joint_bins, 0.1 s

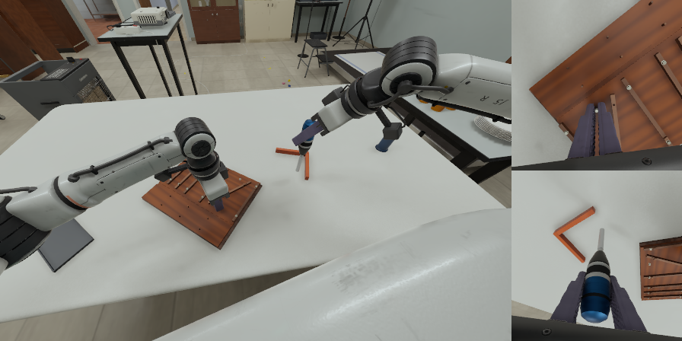R joints 101 81 -92 130 -101 67 -147, 460 -285 182, 51 18 -84, -33 95 0, 37. L joints 71 12 -80 94 72 -97 1, 418 -5 31, 1 0 -100, 98 21 1, 6. Torso joints 291. Base. Head -20 50. Camera 143 -26 496, 60 -22 -77, -34 -94 0

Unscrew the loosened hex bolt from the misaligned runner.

128 128 128 128 128 128 128 55 127 128 129 128 127 127 140 11 128 128 128 128 128 128
